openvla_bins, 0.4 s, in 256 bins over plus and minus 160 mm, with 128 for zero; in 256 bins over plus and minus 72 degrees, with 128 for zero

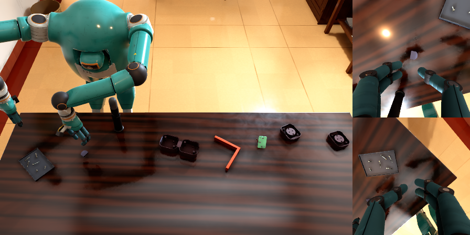R -693 19 1300, 0 64 77, -68 -56 47, 14, tips 0 -16 145, 12 15 146, -12 15 147. L -422 94 1296, 5 67 74, -87 -33 36, 31, tips 0 22 142, 12 -26 145, -12 -26 145. Base. Camera 1935, 1 -64 -77

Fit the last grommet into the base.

128 128 128 128 128 128 28 128 128 128 128 128 128 128 128 128 128 157 153 127 137 135 0 128 121 127 128 136 127 128 136 127 128 128 128
